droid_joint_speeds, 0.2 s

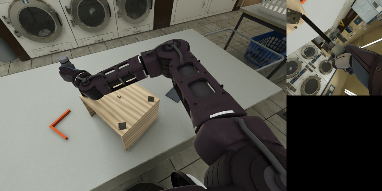R joints 86 21 -108 98 -10 -56 14, 639 29 336, 96 -27 -7, 25 96 -13, 0, tips 30 53 86, 16 30 60, 5 28 60, -7 25 55, -18 24 55. Torso joints 741. Base. Head -26 51. Camera 120 -35 696, 56 -27 -78, -44 -90 0

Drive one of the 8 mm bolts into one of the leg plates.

[0.00, -0.01, 0.00, -0.02, 0.01, 0.01, 0.00, 1.00, 0.000, 0.000, 0.000, 0.000, 0.000, 0.000, -0.007, 0.000, 0.000, 0.000, 0.000, 0.000, 0.002, 0.004, -0.005, 0.000, 0.000, 0.000, 0.00, 0.00, 0.00]
